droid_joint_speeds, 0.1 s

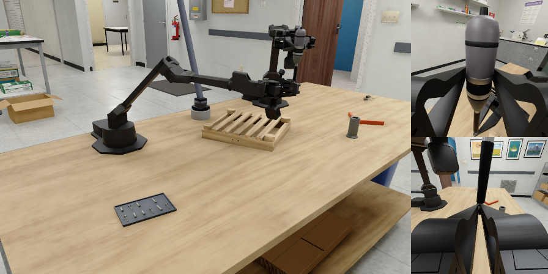R joints 34 45 51 88 61 82, 503 39 249, -9 99 -9, 99 9 7, 2. L joints 44 14 75 -1 8 1, 518 32 386, 72 -69 -12, -69 -72 0, 35. Camera 1199 -961 512, -71 59 -37, 64 77 0

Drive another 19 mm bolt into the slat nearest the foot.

[0.01, 0.00, 0.00, 0.00, 0.00, 0.00, 1.00, 0.01, -0.06, 0.08, -0.05, -0.03, 0.05, 0.62]
